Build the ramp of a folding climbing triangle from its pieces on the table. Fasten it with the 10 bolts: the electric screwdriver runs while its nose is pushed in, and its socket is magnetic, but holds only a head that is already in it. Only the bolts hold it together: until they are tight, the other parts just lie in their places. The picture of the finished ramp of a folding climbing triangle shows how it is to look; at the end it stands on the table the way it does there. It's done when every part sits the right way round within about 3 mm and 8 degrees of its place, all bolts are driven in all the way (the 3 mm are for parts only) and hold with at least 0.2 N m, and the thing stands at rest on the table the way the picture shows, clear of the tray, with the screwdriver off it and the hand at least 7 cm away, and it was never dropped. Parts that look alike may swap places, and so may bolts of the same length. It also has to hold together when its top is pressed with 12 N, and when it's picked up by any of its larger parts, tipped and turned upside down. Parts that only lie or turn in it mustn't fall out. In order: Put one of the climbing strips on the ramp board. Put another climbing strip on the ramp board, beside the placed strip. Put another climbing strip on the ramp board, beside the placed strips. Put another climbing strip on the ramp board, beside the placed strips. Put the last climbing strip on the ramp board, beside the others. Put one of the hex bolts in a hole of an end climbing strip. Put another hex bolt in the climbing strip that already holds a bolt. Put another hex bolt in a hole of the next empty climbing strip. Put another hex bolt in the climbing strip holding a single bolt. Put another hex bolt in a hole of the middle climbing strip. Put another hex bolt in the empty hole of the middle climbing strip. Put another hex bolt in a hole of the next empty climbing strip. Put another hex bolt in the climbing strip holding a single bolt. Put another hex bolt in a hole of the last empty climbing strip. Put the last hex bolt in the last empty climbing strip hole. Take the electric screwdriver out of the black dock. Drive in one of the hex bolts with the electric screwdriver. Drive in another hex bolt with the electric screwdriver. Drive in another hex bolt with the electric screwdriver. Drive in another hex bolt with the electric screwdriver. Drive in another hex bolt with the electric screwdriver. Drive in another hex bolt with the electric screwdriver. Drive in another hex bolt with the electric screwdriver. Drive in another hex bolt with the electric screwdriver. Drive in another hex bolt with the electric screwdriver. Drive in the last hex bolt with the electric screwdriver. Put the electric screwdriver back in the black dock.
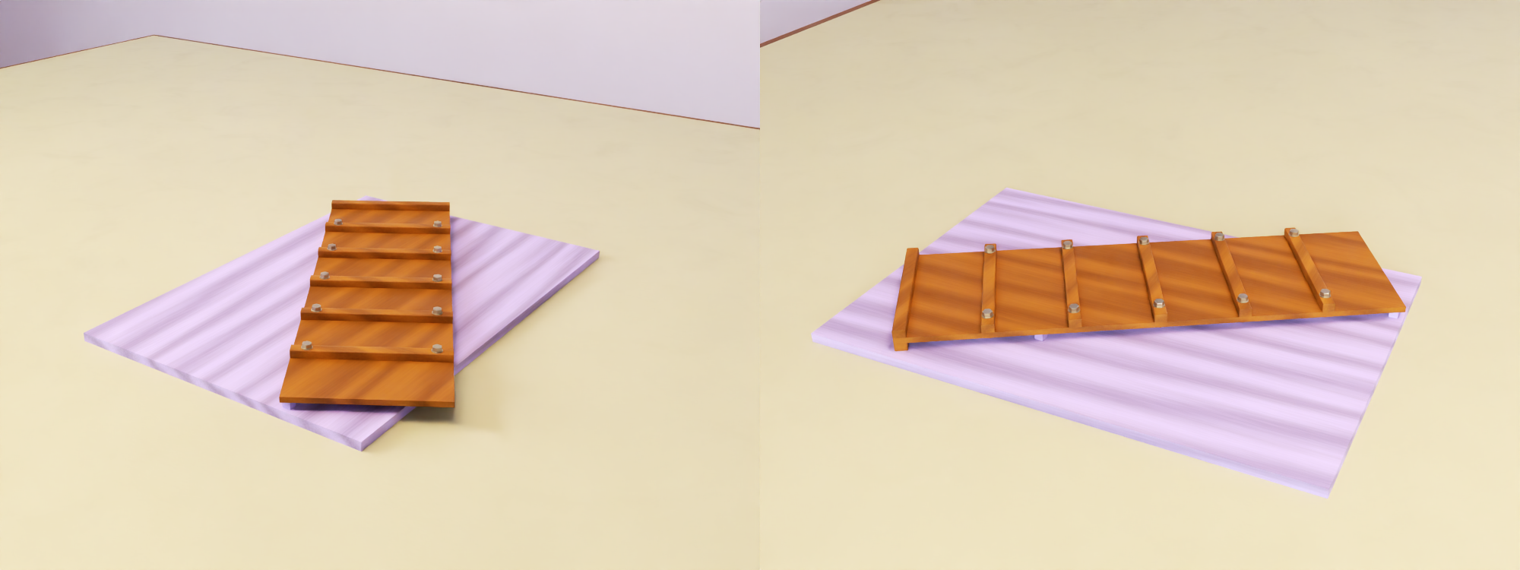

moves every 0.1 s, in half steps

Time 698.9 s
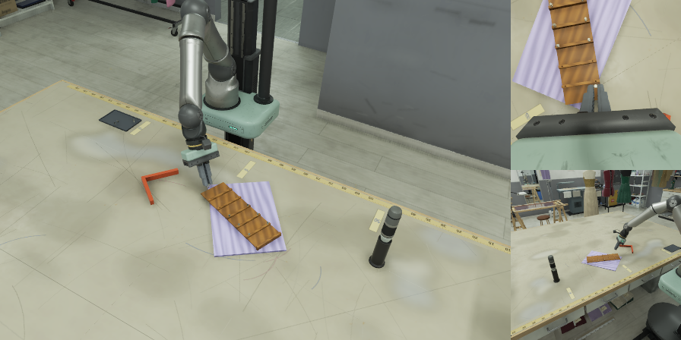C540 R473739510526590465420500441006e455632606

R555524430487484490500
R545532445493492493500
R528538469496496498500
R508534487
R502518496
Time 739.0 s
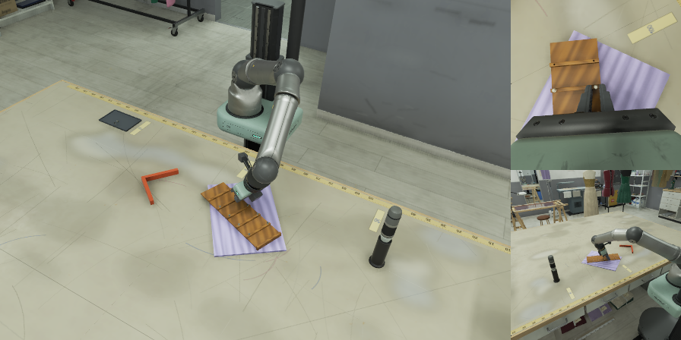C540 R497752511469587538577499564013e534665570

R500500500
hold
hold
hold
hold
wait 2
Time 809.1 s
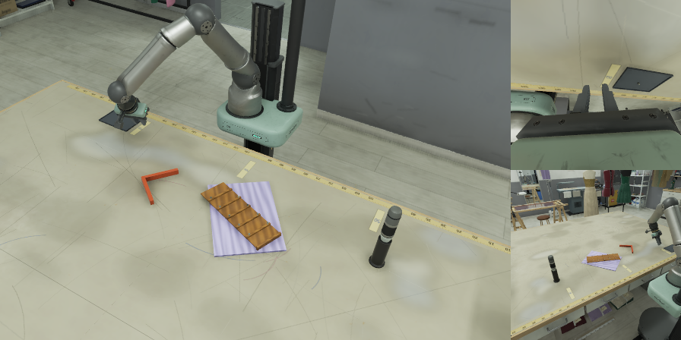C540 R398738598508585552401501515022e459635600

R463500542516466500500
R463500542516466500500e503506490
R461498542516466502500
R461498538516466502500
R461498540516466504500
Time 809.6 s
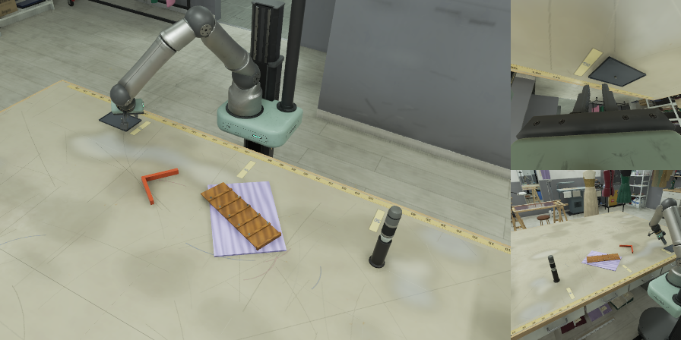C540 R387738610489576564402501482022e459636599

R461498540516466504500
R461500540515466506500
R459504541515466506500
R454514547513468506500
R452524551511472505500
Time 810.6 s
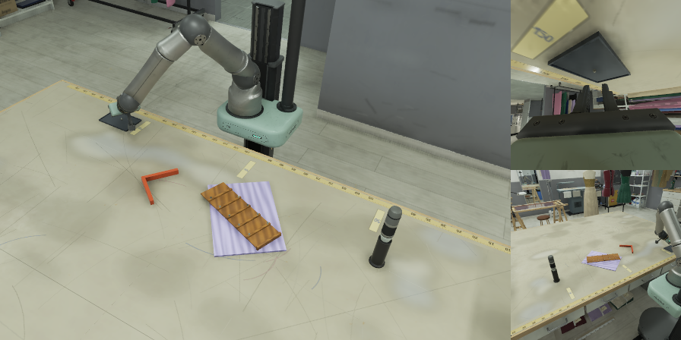C540 R371746626460564565415500448022e456641594

hold
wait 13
R500504500500502500490
R498514502500506500500
R497524506500510500500
R499526506500510500500
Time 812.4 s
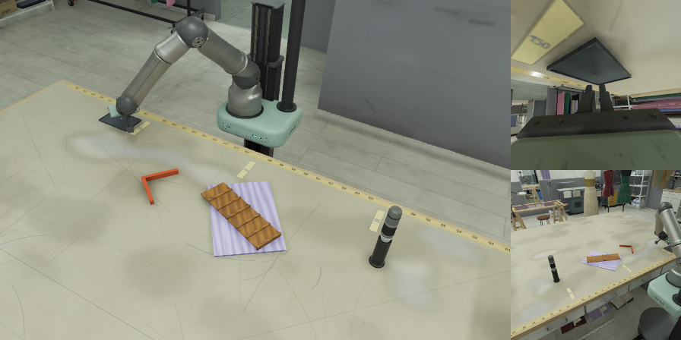C540 R371749627463564567413500451012e453644593

R500524504500508500500
R500518500
R500514500500502500500
R502510500
R500508502
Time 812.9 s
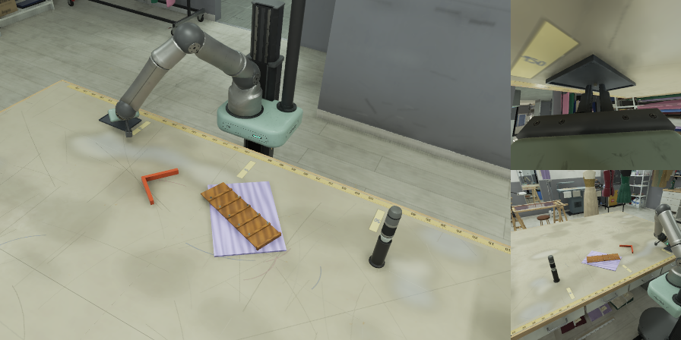C540 R371753627465564568411500455012e451647591

R500506502
R500504500
hold
R500504500
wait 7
R500504500500500498488
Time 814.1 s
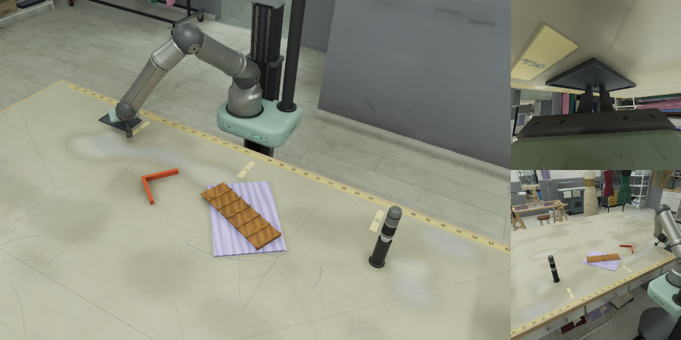C540 R371754627465564569411500455012e450648591

hold
hold
R500504500498500500500
hold
hold
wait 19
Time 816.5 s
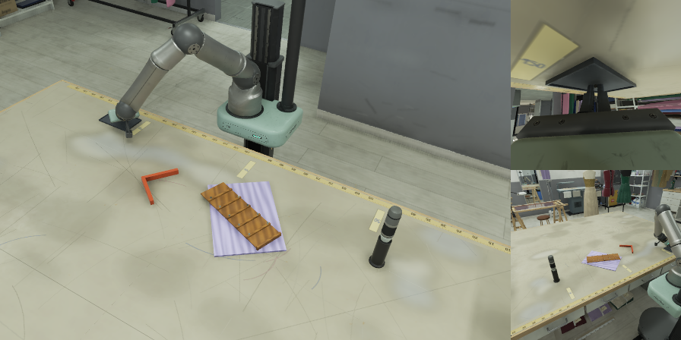C540 R371754627466564569411500455006e450648591

R502498500
R504474498
R511446493
R531436476494498497500
R552440456489498493500
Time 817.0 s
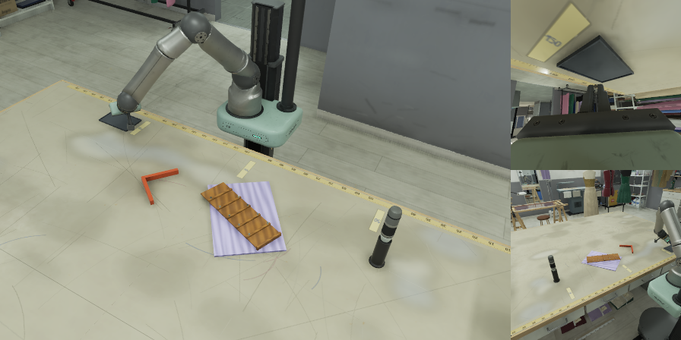C540 R376743623466567566411500454006e456640596

R566458441481498490500
R573478432477498487500
R579490431476496485500
R579494431476496485500
R575498430476496485500
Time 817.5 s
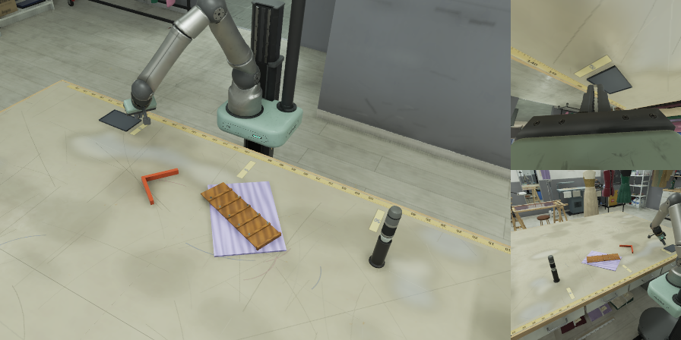C540 R396737605473583549413501451006e469627607

R573502428474496485500
R573502428474496485500
R575502430476496485500
R577502429476496483500
R577500431474496483500
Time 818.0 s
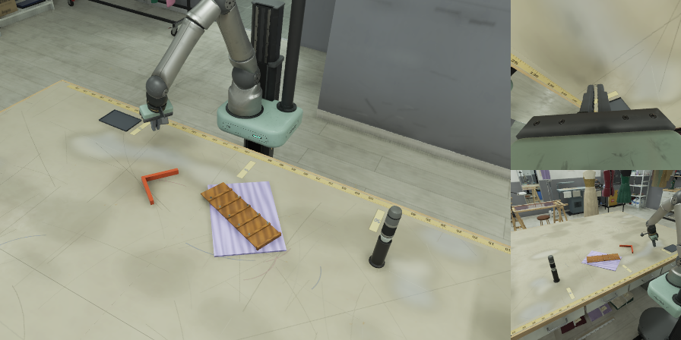C540 R417738586484595527415501447006e476621614

R579500431474496483500
R581502429476496483500
R583504429476496483500
R581504431476496483500
R577500431476496483500
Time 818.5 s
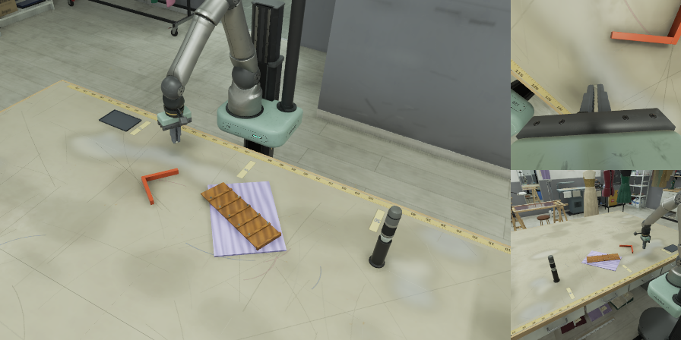C540 R439738568498600505418501443006e480619619

R575500430476496483500
R577500431476496481500
R577500429476496481500
R577502429476496483500
R577502427476496483500
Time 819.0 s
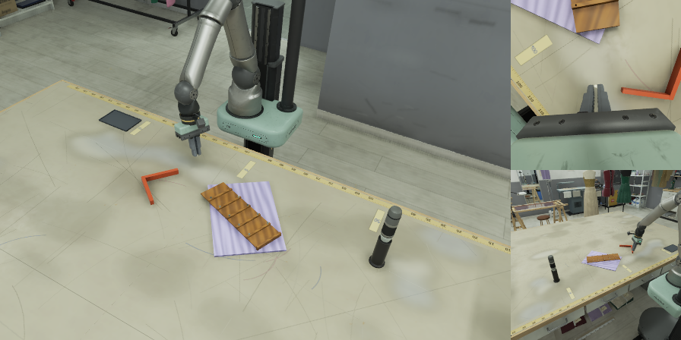C540 R460738549514598483420501440006e481619618

R579504429476496481500
R579504429476496481500
R577508431478496481500e485512472
R573516430480496481500
R566524433484498486500
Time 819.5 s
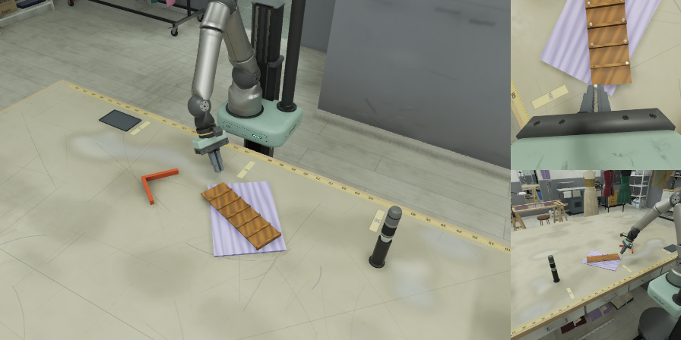C540 R482740530531589466423502436006e477622612

R555532442489500493500
R537538464
R516538484498500498500
R503524494
hold
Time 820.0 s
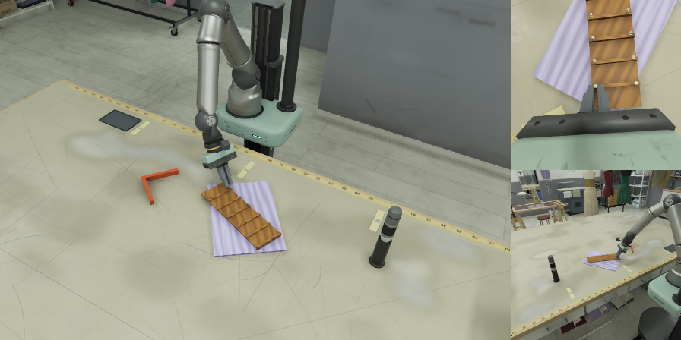C540 R488748523533587463423502436006e472628603

hold
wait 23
R500502500
R500506500
R500508498
R500506498
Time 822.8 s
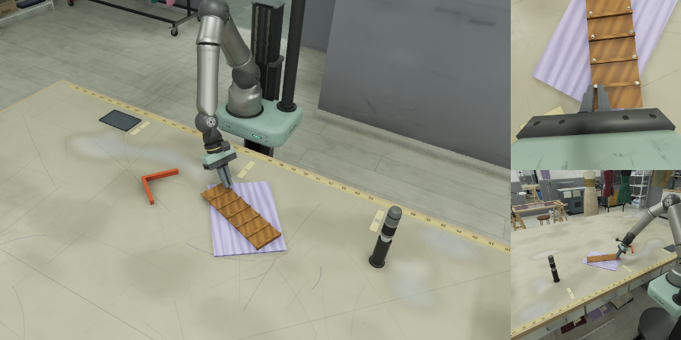C540 R488749523533587463423502436006e471628602

R500504500
R500504500
R500504500
R500504500
R500504500
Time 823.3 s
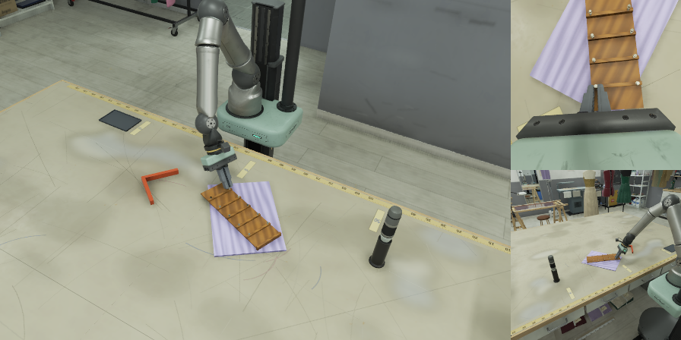C540 R488750523533587463423502436006e470629601

hold
hold
hold
hold
hold
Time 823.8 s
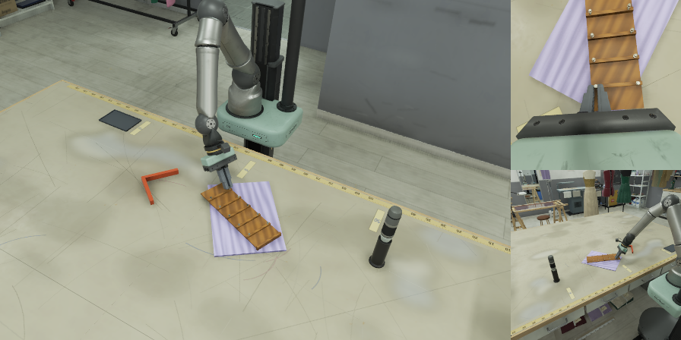C540 R488750523533587463423502436006e470629601

hold
hold
hold
R500502500
R500504500
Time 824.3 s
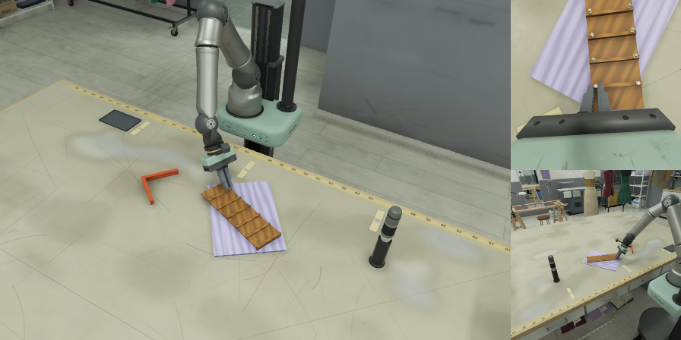C540 R488751523533587463423502436006e470629601

R500504500
hold
R500502500
R500502500500500500515
R500500500500500500507
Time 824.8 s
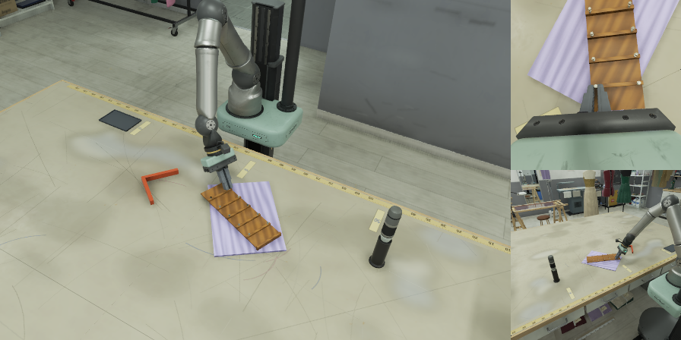C540 R488751523533587463423502436006e469630601

hold
hold
hold
hold
hold
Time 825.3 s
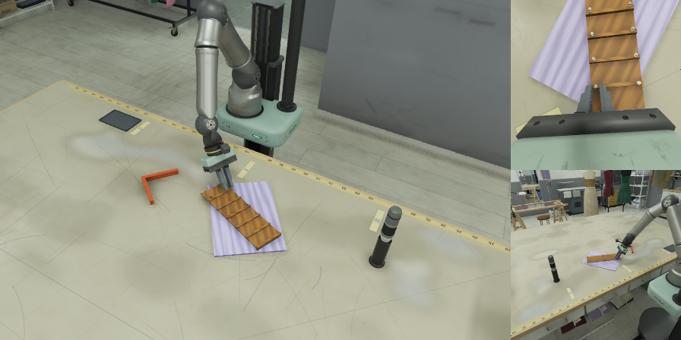C540 R488751523533587463423502436013e470630601

hold
hold
hold
hold
hold
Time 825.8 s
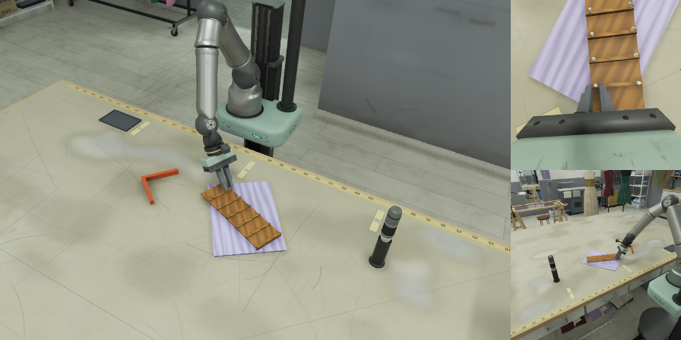C540 R488751523533587463423502436013e470630601

hold
hold
hold
hold
hold
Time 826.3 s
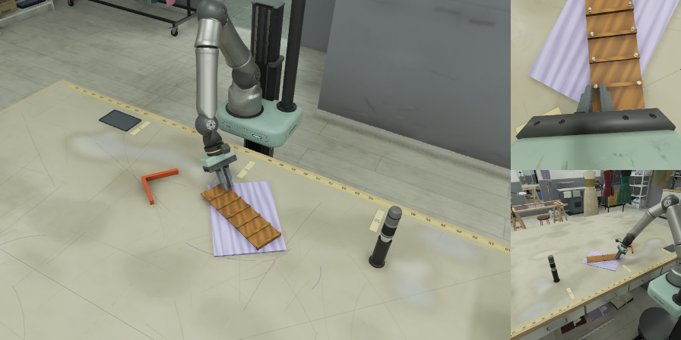C540 R488751523533587463423502436013e470630601

hold
hold
hold
hold
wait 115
R502484498
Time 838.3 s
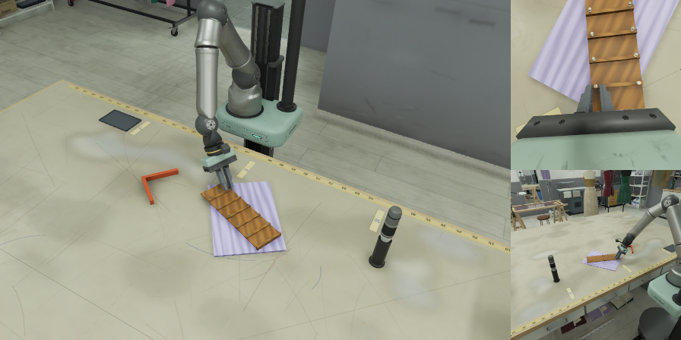C540 R488751523533587463423502436013e470630601

R507458495502500502540
R520436484503506504540
R534424472509514507537
R545422463513522510500
R551424462515524512500
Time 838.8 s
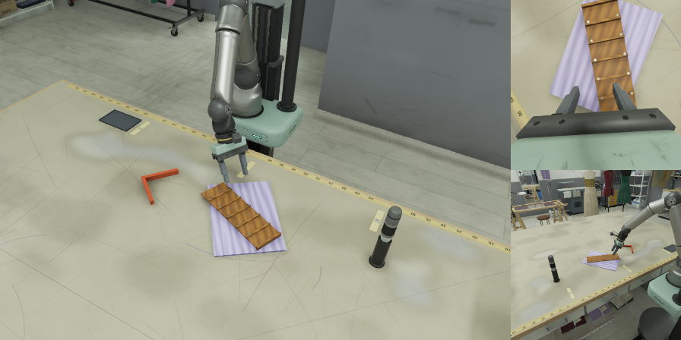C540 R496732516524591466416502446062e487622606

R555428460517524510500
R560432457517526510500
R562436455517526510500
R564436457517524508500
R564436457519524506500
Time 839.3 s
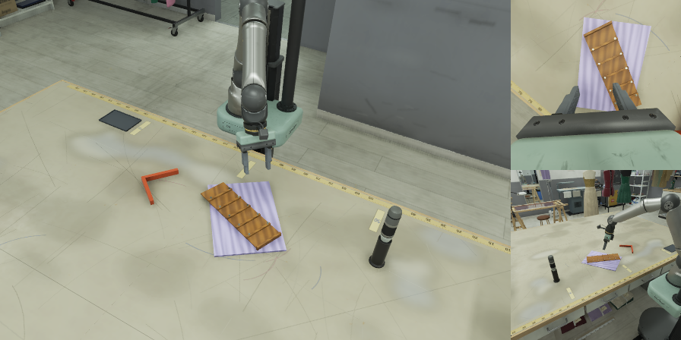C540 R513713504508597479406501467062e503623603

R566436458519526506500
R566438458517526506500
R565440460518524504500
R561442459518524502500
R559444461518522502500
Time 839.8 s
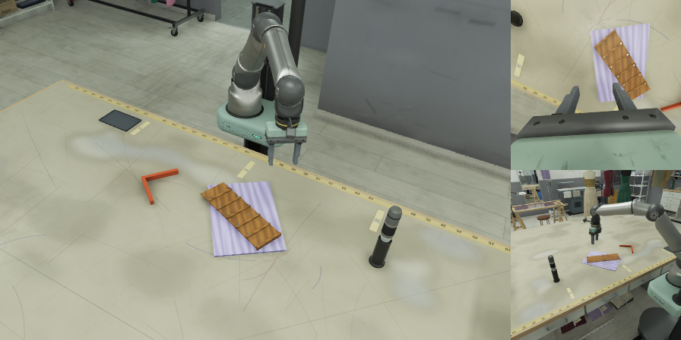C540 R530696493500600495401500490062e514634588

R552452466514516502500
R542464471508510499500
R524478481
R507492493
hold
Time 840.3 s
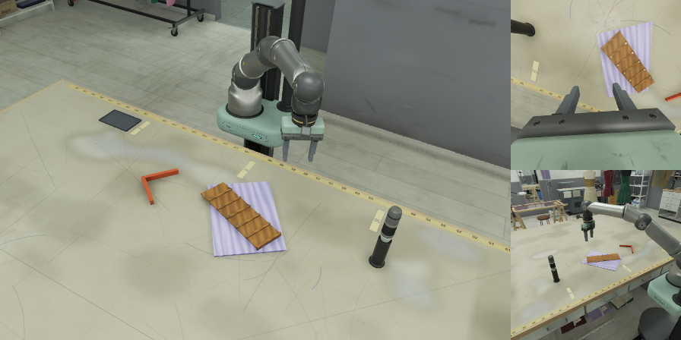C540 R538689488499600500400499496062e519648575

hold
R500502498
hold
B500502500
B500509500
B500520500
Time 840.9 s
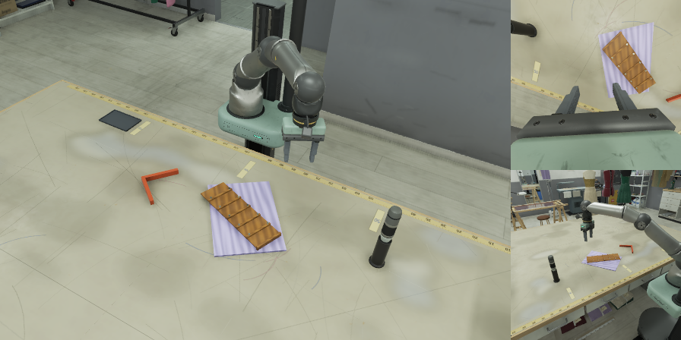C540 R540689487500600500400500496062e520648574

B500532500
B500542500
B501551500
B501558500
B500562499
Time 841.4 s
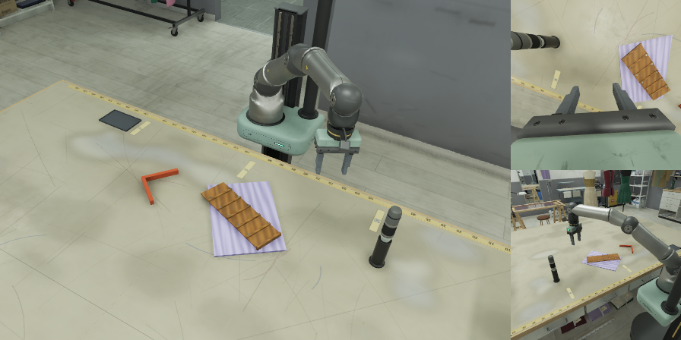C540 R564689474500600500400500496062e542648563

B500564499
B501563500
B501560500
B500556500
B500549500
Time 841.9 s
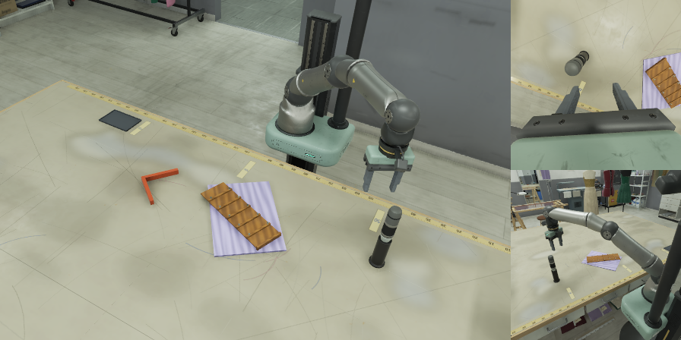C540 R593689459500600500400500496062e571648547

B501540500
B501530500
B500519500
hold
hold
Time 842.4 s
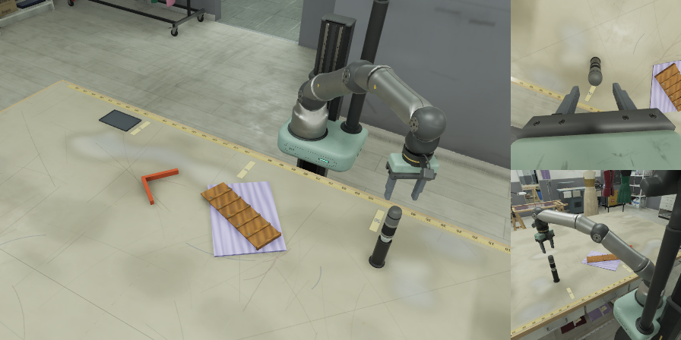C540 R603689453500600500400500496062e584648540

hold
hold
hold
hold
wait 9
R500504500
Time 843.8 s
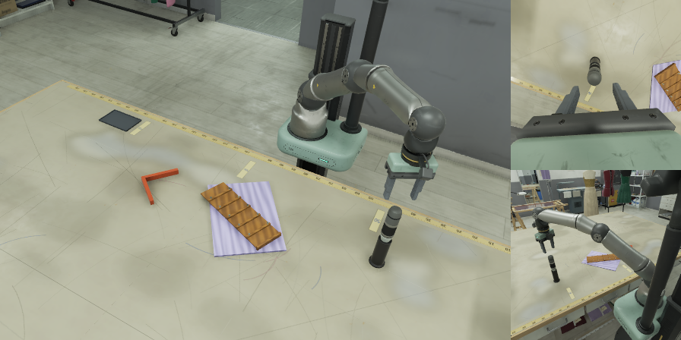C540 R603689453500600500400500496062e584648540

R502522500
R506544501
R506560499
R502568498
R500572500
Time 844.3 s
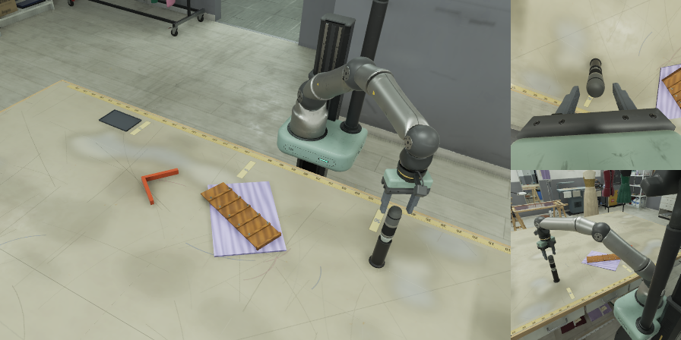C540 R603704453500600500400500496062e584647541

R500568500
R500562500
R500554500
R502540500
R502528500
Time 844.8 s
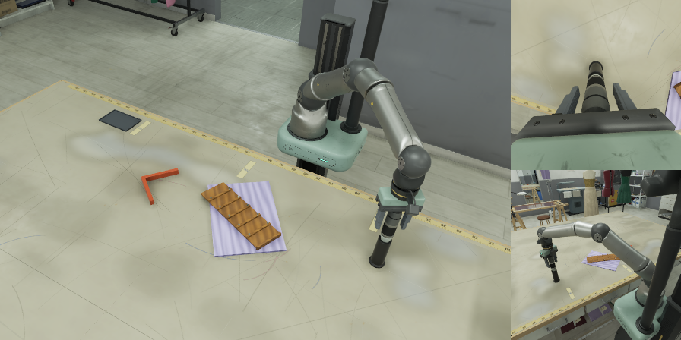C540 R604718453500600500400500496062e585647541

R500514502
hold
hold
R500500500500500500460
R500500500500500500460
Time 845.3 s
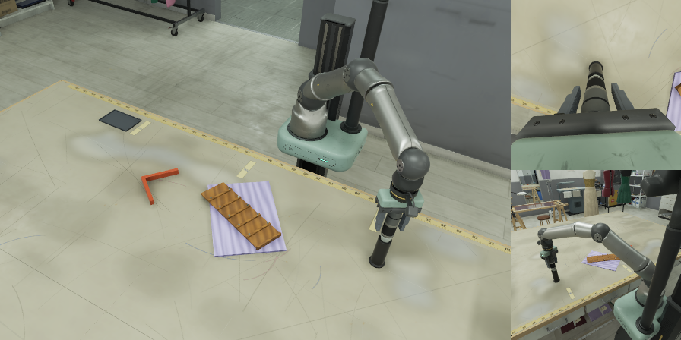C540 R604719453500600500400500496041e585647541

R500500500500500500460
R500500500500500500464
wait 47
R500496500
R500476500
R500446500
R500416498500504500500
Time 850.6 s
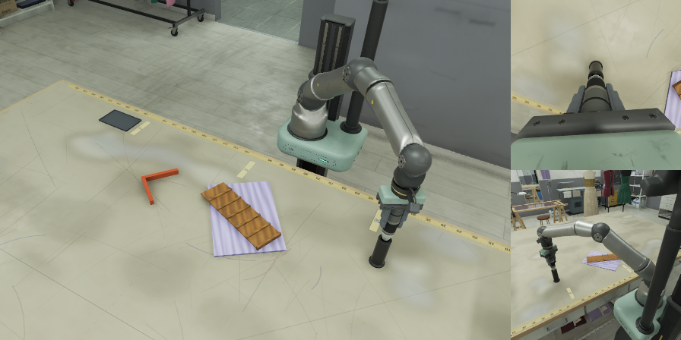C540 R604714453500600500400500496036e585647541

R500402498500508500500
R498396500500514500500
R492398501500520500500
R461426505500524500500
R426460509500526500500
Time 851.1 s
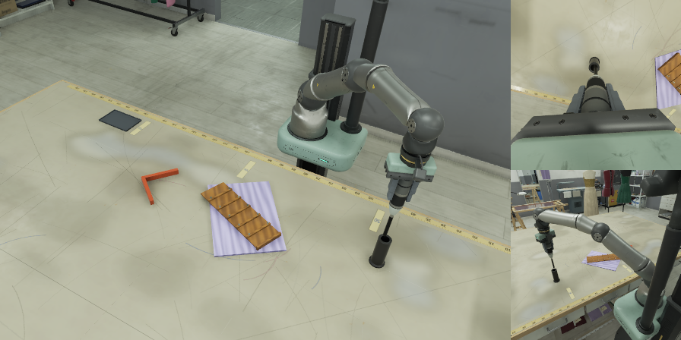C540 R600689453500600500401500511036e583647541

R404486515500524500500
R397502518500524500500
R397510520500524500500
R399512518500524500500
R399514516500524500500
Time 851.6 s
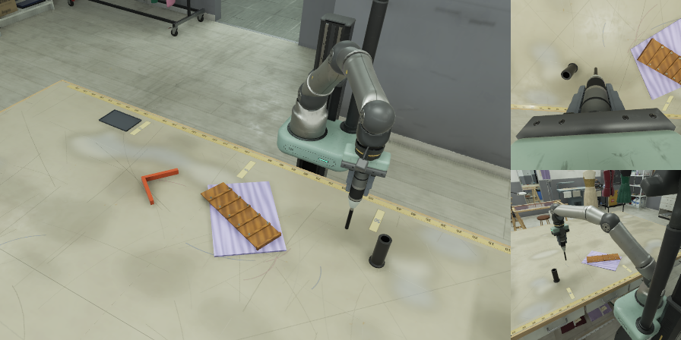C540 R573690458500600500406500534036e572637548

R400516514500524502500
R402518514500524502500
R405516517500524500500
R406516515500524500500e475496503
R404516515500524500500
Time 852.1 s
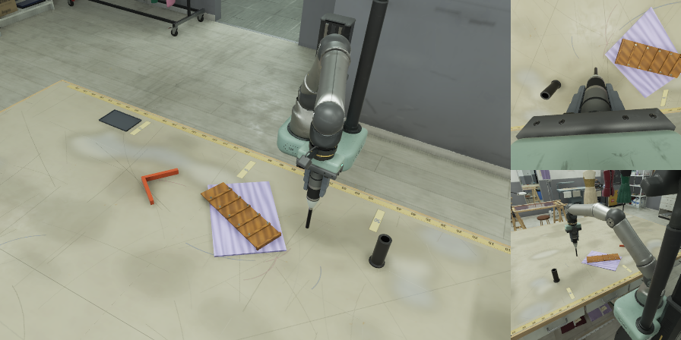C540 R545695462500600500417500555036e563634551

R403516517500524500500
R401514518500524502500
R403520519500524502500
R407528517500522500500
R413536516500518500500
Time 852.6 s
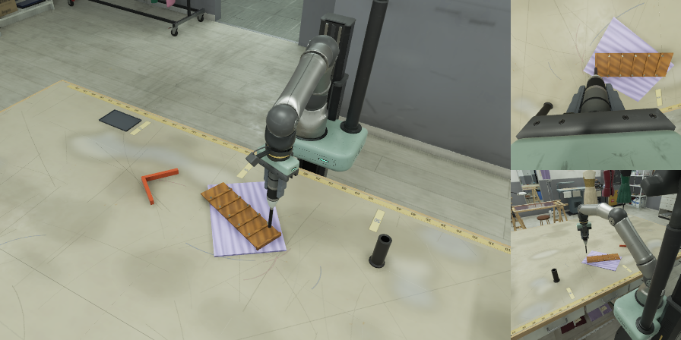C540 R519701466500600500431500572036e554636550

R428542511500514500500
R455544507
R479540504500502502500
R496522503
R500506502
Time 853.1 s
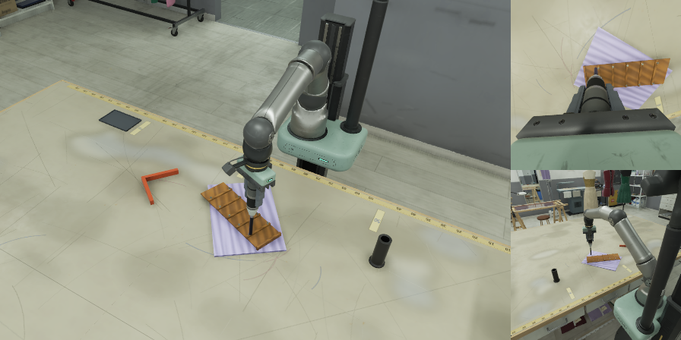C540 R508712468499600500436499577036e549639548

hold
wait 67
R500500504
R497502508
R497502510
R497500508
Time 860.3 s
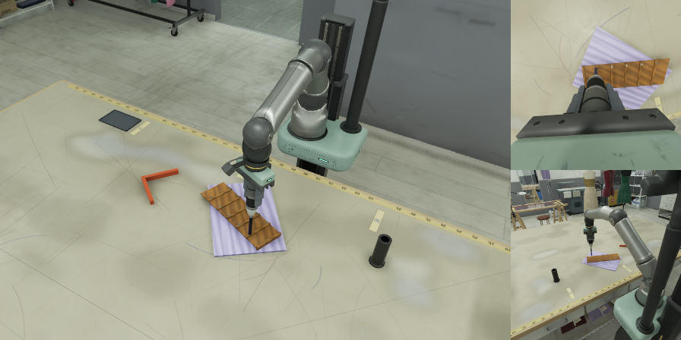C540 R507713470499600500436499577036e549638548

R499500506
hold
R500500502
R500500500
R500502500
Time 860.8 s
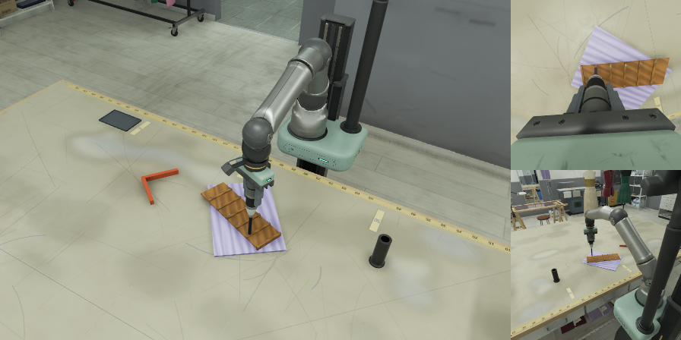C540 R507714470499600500436499577036e550637549

hold
R500500500
R500500500
R500502500
hold
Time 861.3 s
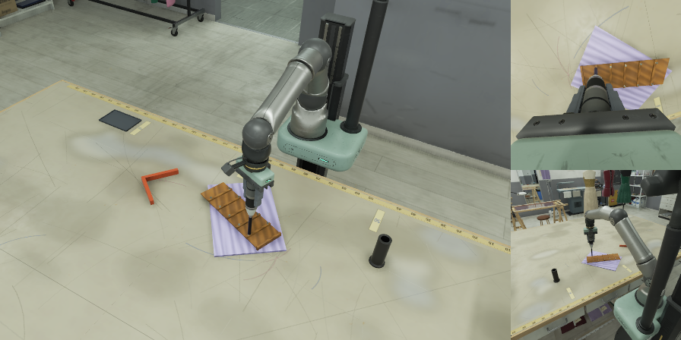C540 R507714470499600500436499577036e550638549

R500502500
hold
R500504502
hold
R500504500
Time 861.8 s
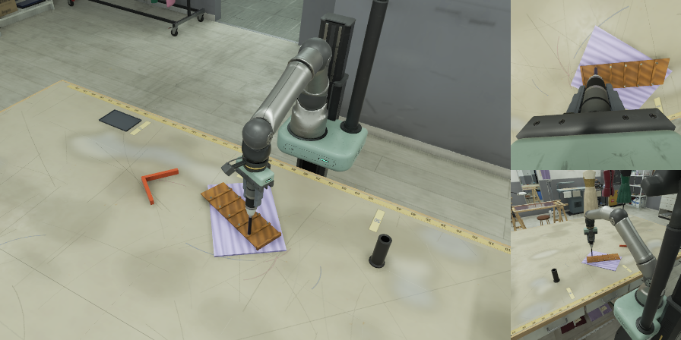C540 R507714471499600500436499577036e550637549

hold
hold
R500504500
hold
R500506500
hold
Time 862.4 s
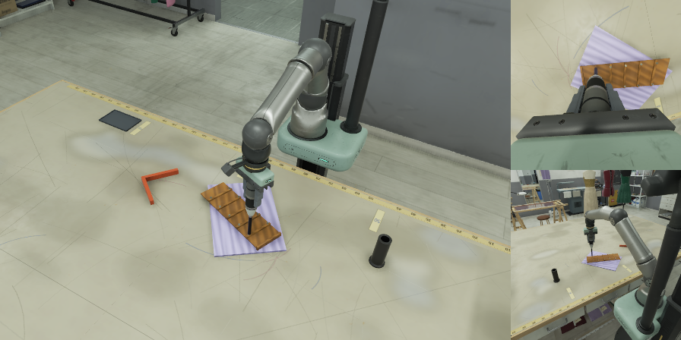C540 R507714470499600500436499577036e550637549

hold
hold
hold
hold
hold
